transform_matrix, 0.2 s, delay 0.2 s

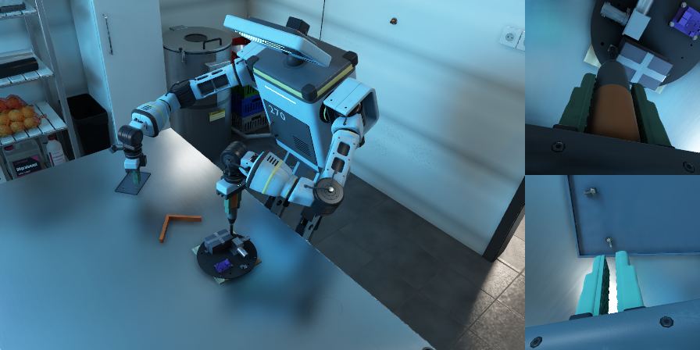R 614 -308 48, 1 1 -100, -63 -78 -1, 9. L 482 164 166, 4 1 -100, 98 17 4, 34. Base. Camera 1127 1029 1113, -53 -60 -60, -77 64 5
right matrix: 0.777 -0.629 0.006 0.614 -0.629 -0.777 0.007 -0.308 0.001 -0.009 -1.000 0.048; gripper: 0.009
left matrix: -0.171 0.985 0.036 0.482 0.985 0.171 0.013 0.164 0.006 0.037 -0.999 0.166; gripper: 0.034
base: 0.000 0.000 0.000

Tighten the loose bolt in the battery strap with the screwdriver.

right matrix: 0.776 -0.631 0.005 0.614 -0.631 -0.776 0.008 -0.308 -0.001 -0.009 -1.000 0.047
left matrix: -0.171 0.985 0.037 0.482 0.985 0.171 0.006 0.163 0.000 0.038 -0.999 0.160; gripper: 0.000
